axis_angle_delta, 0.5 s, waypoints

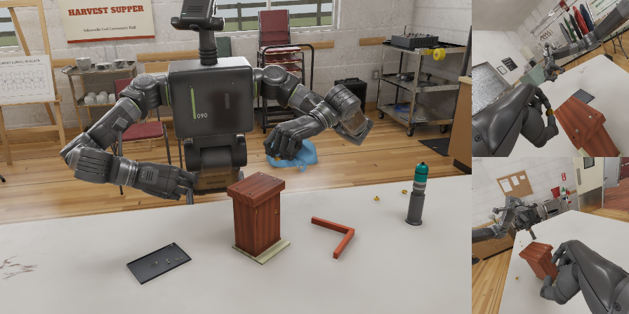R 503 -103 245, -62 54 -57, 61 79 7, 15, tips 17 26 106, 17 69 107, 6 43 74, -10 40 66, -22 39 59. L 484 127 264, 6 -44 -90, -31 85 -43, 5, tips 17 -33 106, 18 -61 108, 6 -45 63, -11 -43 56, -22 -42 51. Base. Camera 1331 -71 654, -91 10 -40, 13 99 -5

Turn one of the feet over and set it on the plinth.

right position: -1.2 -5.2 -1.3; rotation: -0.70 -0.59 0.41 17.2; gripper: 1.6; thumb: 0.0 0.0 0.0; index: 0.0 -0.1 0.0; middle: 0.0 0.0 0.0; ring: 0.0 0.0 0.0; little: 0.1 0.0 -0.2
left position: -1.6 1.2 -3.3; rotation: 0.93 0.36 -0.03 21.1; gripper: 0.0; thumb: 0.1 -0.6 -0.3; index: 0.1 0.4 -0.2; middle: 0.0 0.0 0.1; ring: 0.0 0.0 0.0; little: 0.0 0.0 0.0
base: 0.0 0.1 0.0
